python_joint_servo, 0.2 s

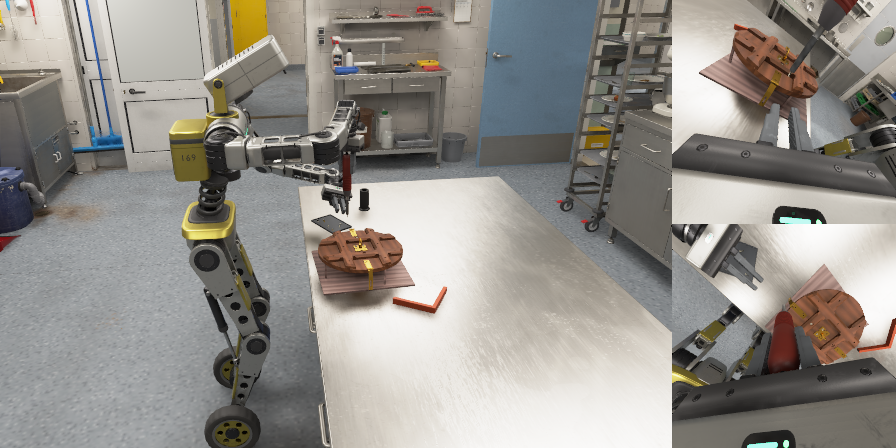R joints 92 12 -82 86 91 -99 14, 443 6 299, 0 0 -100, 87 -50 0, 31. L joints 20 35 -34 80 -62 66 -73, 429 96 108, 4 -97 -26, -94 -12 32, 14. Torso joints 455. Base. Camera 214 -1779 926, 10 90 -42, 99 -11 -1
right.servo_j([1.604, 0.206, -1.423, 1.492, 1.589, -1.723, 0.241])
right.gripper.move(0.031)
left.servo_j([0.354, 0.612, -0.591, 1.394, -1.086, 1.152, -1.279])
left.gripper.move(0.014)
torso.move(0.455)
base.move(0.000, 0.000, 0.000)

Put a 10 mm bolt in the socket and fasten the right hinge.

right.servo_j([1.554, 0.332, -1.425, 1.557, 1.551, -1.707, 0.173])
right.gripper.move(0.000)
left.servo_j([0.387, 0.695, -0.679, 1.458, -1.156, 1.088, -0.869])
torso.move(0.461)
